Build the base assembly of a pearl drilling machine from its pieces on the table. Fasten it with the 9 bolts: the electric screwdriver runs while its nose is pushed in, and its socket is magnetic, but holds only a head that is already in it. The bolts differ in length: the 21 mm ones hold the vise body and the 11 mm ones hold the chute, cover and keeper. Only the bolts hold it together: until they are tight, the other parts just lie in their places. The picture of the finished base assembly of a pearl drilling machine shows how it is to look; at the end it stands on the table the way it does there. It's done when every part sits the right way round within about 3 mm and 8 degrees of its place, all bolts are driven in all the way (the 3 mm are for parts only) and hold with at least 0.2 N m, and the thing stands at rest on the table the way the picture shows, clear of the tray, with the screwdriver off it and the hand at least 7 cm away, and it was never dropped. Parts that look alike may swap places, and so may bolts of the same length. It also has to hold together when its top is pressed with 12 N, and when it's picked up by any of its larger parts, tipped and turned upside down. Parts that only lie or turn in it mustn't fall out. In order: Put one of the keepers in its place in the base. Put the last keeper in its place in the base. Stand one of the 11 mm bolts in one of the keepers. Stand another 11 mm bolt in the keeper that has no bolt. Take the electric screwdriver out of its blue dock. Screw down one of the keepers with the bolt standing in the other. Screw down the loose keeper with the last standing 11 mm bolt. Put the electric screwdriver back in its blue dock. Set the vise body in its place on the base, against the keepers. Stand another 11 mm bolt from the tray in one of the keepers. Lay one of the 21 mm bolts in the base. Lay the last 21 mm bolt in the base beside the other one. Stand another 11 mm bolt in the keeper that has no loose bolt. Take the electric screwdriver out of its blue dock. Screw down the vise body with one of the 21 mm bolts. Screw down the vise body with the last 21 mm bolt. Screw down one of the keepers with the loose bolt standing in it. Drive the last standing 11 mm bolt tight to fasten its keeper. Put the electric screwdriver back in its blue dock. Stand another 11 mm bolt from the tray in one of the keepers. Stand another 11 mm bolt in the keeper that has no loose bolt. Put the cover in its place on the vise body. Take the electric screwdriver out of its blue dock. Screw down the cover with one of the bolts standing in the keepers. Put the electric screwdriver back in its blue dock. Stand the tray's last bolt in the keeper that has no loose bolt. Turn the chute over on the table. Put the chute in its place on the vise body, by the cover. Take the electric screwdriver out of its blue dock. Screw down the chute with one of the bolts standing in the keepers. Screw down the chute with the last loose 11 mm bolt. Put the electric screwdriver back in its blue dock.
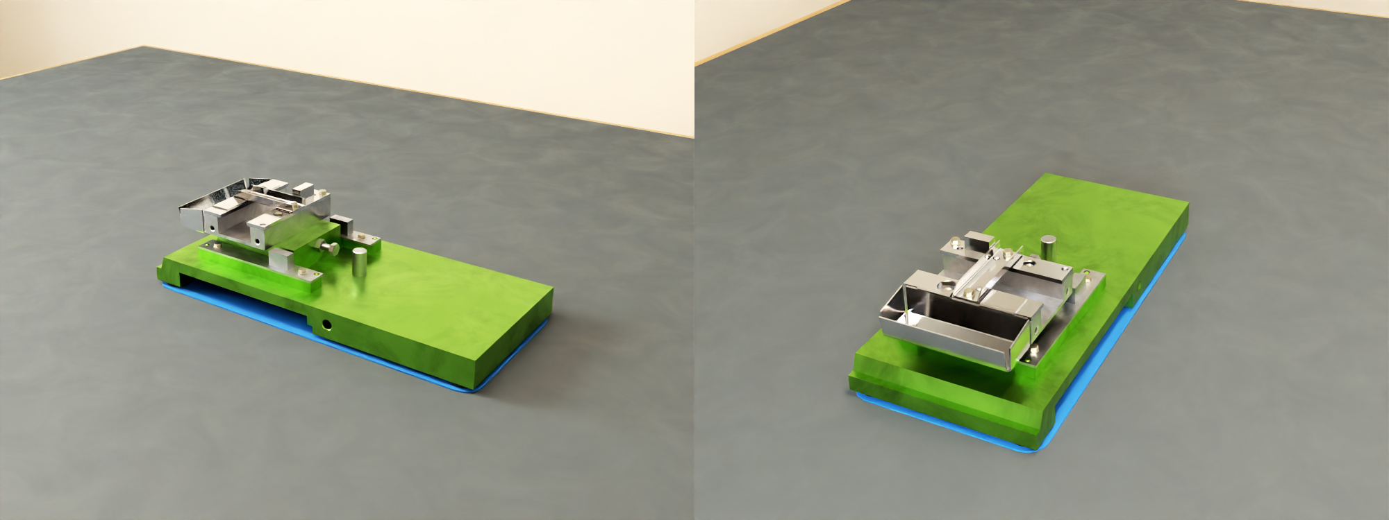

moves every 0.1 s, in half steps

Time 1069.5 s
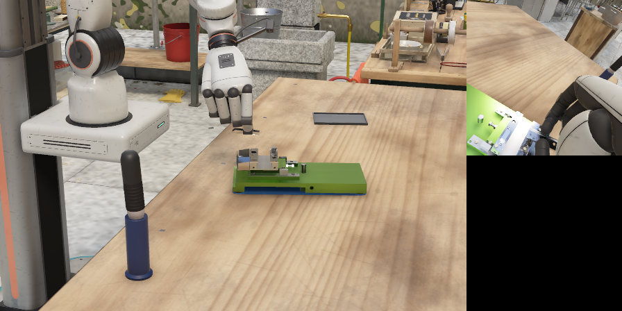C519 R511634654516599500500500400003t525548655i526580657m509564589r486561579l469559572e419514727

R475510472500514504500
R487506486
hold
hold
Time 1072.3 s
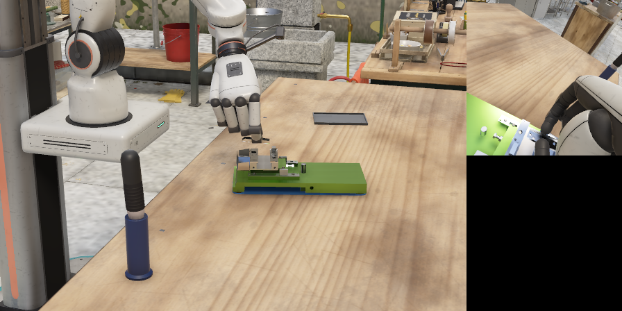C519 R519638650520598500496501400003t525548655i526580657m509564589r486561579l469559572e427515723

R526528500500500489500
R515526500
R507524499
R503514499
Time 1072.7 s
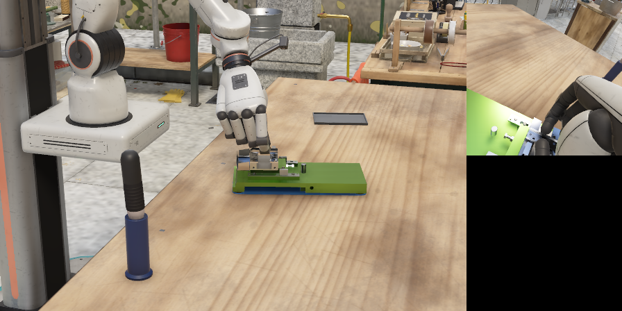C519 R522644650524597500496501400003t525548655i526580657m509564589r486561579l469559572e432516721

R500504500
hold
R497500501
Rt500506497
hold
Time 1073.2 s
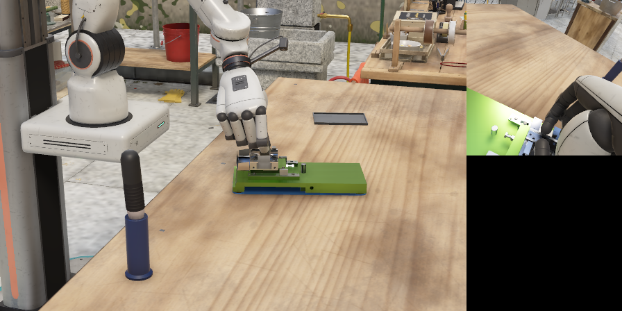C519 R522644650524597500496501400003t525548655i526580657m509564589r486561579l469559572e433516720

hold
hold
hold
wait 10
R499498502
